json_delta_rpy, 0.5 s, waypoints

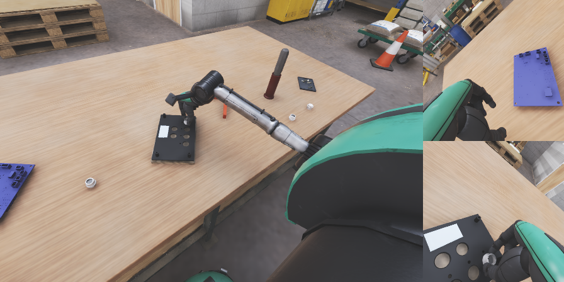R 575 -337 35, -1 0 -100, 99 -10 -1, 7, tips 15 30 124, 15 60 126, 6 44 64, -10 42 57, -22 41 52. L 530 338 113, 0 0 -100, -100 8 0, 23, tips 15 -20 125, 15 -74 126, 7 -43 74, -10 -40 66, -21 -39 59. Base. Head -38 42. Camera 126 -51 518, 49 -46 -74, -61 -79 9

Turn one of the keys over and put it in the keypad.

{"right": {"position": {"x": -0.1, "y": -0.2, "z": 0.2}, "grip": 0.00, "thumb": {"thumb_x": 0.9, "thumb_y": 7.3, "thumb_z": -1.5}, "index": {"index_x": 1.1, "index_y": -7.7, "index_z": -2.1}, "middle": {"middle_x": -0.1, "middle_y": 0.0, "middle_z": -0.1}, "ring": {"ring_x": -0.2, "ring_y": -0.8, "ring_z": 0.5}, "little": {"little_x": 0.6, "little_y": -0.8, "little_z": 0.0}}, "left": {"thumb": {"thumb_x": -0.1, "thumb_y": 0.2, "thumb_z": 0.0}, "index": {"index_x": 0.0, "index_y": -0.1, "index_z": 0.0}, "middle": {"middle_x": 0.0, "middle_y": -0.1, "middle_z": -0.4}, "ring": {"ring_x": 0.0, "ring_y": 0.1, "ring_z": 0.0}, "little": {"little_x": 0.1, "little_y": 0.0, "little_z": 0.1}}}
